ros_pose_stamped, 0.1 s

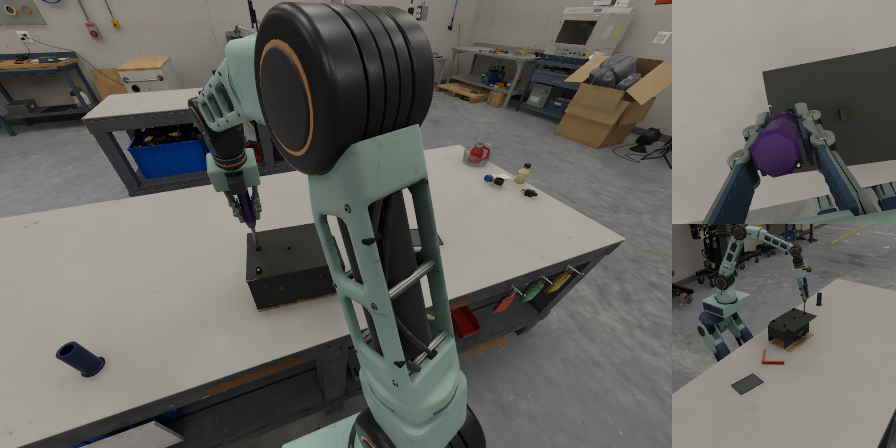R 569 157 285, 27 0 -96, 0 -100 0, 27. Base. Camera -1 107 691, 72 -25 -65, -32 -95 0
pose: {position: {x: 0.5690, y: 0.1569, z: 0.2853}, orientation: {x: -0.991, y: -0.001, z: -0.135, w: 0.001}}
gripper: {position: 0.0274}
base: {forward: 0.0000, left: 0.0000, turn_left: 0.000}

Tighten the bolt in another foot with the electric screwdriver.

pose: {position: {x: 0.5693, y: 0.1579, z: 0.2795}, orientation: {x: -0.991, y: -0.001, z: -0.134, w: 0.001}}
gripper: {position: 0.0004}
